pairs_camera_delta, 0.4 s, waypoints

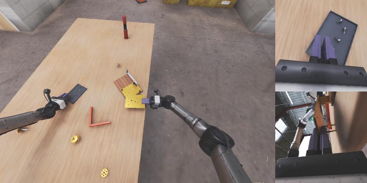R 40 68 732, -100 -3 1, 0 49 87, 3. L -509 32 762, 12 -54 83, 99 12 -7, 6. Base. Head 8 60. Camera 707, 0 -50 -87

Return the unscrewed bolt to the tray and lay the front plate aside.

R: position x=+0 y=+0 z=+0 rotation rx=-0.1 ry=+0.2 rz=-0.1 grip=-3 | L: position x=+0 y=+0 z=+0 grip=+8 | base forward=+0 left=+0 turn_left=+0.0
